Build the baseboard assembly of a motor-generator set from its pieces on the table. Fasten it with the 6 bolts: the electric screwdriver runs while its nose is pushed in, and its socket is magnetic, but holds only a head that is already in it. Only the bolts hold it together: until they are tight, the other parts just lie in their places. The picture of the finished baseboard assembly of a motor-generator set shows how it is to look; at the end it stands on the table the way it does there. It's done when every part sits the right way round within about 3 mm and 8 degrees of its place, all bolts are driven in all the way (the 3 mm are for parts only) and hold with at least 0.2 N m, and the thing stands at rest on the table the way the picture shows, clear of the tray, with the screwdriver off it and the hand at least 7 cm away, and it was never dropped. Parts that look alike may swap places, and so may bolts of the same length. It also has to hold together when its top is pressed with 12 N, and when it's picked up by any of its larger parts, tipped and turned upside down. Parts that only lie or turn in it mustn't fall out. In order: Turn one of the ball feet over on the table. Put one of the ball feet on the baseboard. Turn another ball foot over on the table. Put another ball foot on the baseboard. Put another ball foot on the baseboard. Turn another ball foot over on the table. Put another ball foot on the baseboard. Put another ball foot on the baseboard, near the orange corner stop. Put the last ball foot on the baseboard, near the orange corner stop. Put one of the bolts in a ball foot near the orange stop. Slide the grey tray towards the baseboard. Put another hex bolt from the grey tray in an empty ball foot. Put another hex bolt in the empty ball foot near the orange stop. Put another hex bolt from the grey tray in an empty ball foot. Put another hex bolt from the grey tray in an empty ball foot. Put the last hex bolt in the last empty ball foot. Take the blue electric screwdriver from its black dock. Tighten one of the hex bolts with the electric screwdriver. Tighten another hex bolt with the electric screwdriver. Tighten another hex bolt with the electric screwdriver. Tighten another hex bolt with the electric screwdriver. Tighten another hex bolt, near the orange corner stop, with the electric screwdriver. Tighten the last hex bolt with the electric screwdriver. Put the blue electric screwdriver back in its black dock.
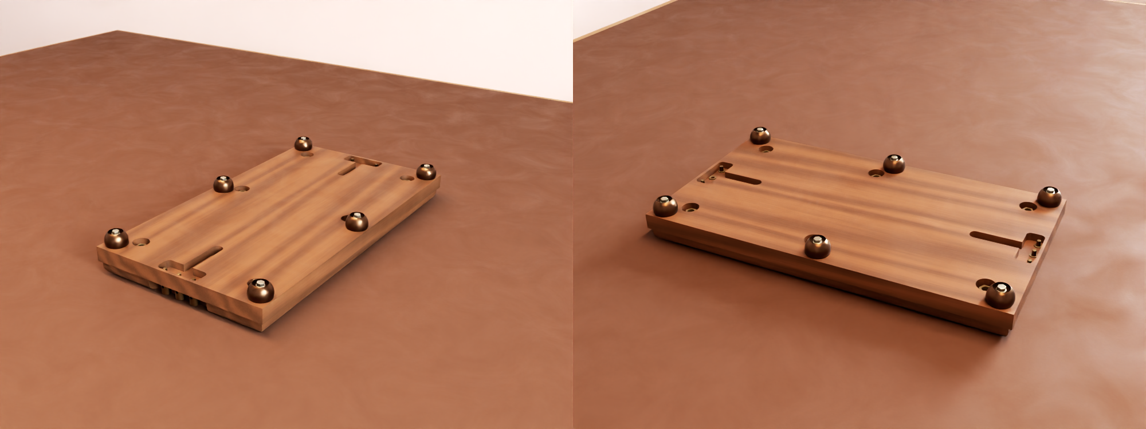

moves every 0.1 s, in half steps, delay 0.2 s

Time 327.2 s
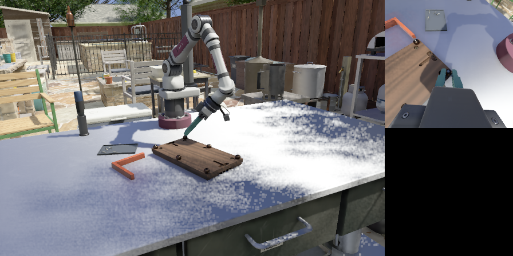C518 R490598532435575512515498599015

R440478459511504455500
R427496454508504445500
R416504455505506443500
R410504458502506443504
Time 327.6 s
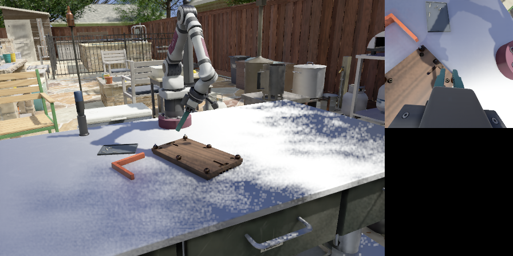C518 R482593526456588518516488598018

R408504461500504443500
R408504467496504445506
R405504474492504447500
R404504479490504448500
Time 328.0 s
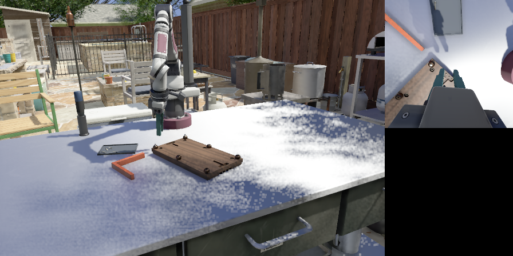C518 R464594518496598521513480597024

R401504482487504449500
R400504486486506450503
R400506494485506452500
R399506501482504455500
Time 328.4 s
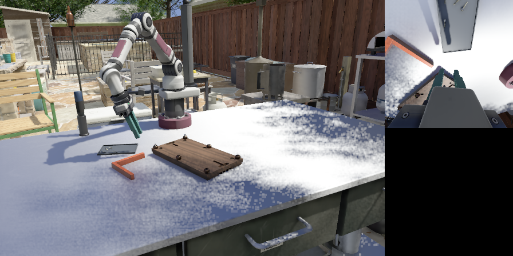C518 R442594513538592512509483598027

R398506505480504455500
R403510506480504458503
R418524509482504465500
R440536508486504476500
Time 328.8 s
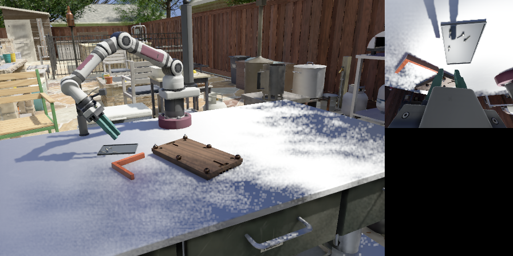C518 R421595514565576499508494599030

R471542505493502487500
R492536501
R500522500
hold
